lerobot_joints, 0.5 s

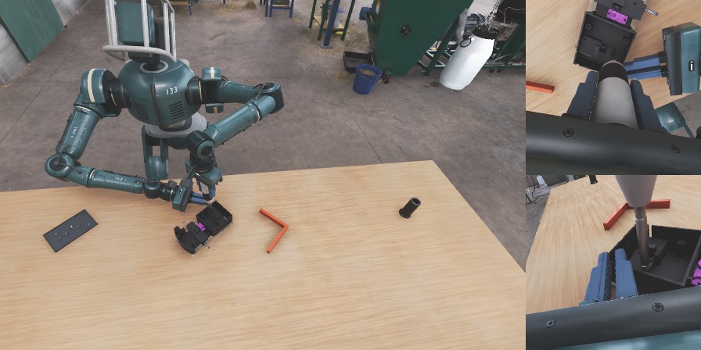R joints 67 20 -97 97 -25 -4 -88, 441 164 67, 24 95 -20, 97 -25 0, 7. L joints 116 37 -108 94 -70 86 9, 481 170 183, 0 0 -100, -70 -72 0, 37. Torso joints 282. Base. Camera 1007 234 863, -64 15 -75, 15 99 6
{"right_j1.pos": 66.9, "right_j2.pos": 20.4, "right_j3.pos": -97.1, "right_j4.pos": 96.6, "right_j5.pos": -24.6, "right_j6.pos": -4.2, "right_j7.pos": -88.3, "right_grip.pos": 7, "left_j1.pos": 115.7, "left_j2.pos": 36.9, "left_j3.pos": -108.5, "left_j4.pos": 94.4, "left_j5.pos": -70.1, "left_j6.pos": 86.0, "left_j7.pos": 9.3, "left_grip.pos": 33, "t1.pos": 281.8, "forward.pos": 0.0, "left.pos": 0.0, "turn_left.pos": 0.0}

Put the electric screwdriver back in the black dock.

{"right_j1.pos": 67.2, "right_j2.pos": 20.3, "right_j3.pos": -97.7, "right_j4.pos": 96.3, "right_j5.pos": -24.4, "right_j6.pos": -4.1, "right_j7.pos": -88.1, "right_grip.pos": 8, "left_j1.pos": 111.5, "left_j2.pos": 37.5, "left_j3.pos": -102.5, "left_j4.pos": 94.0, "left_j5.pos": -73.0, "left_j6.pos": 90.0, "left_j7.pos": -50.2, "left_grip.pos": 1, "t1.pos": 281.9, "forward.pos": 0.0, "left.pos": 0.2, "turn_left.pos": 0.0}
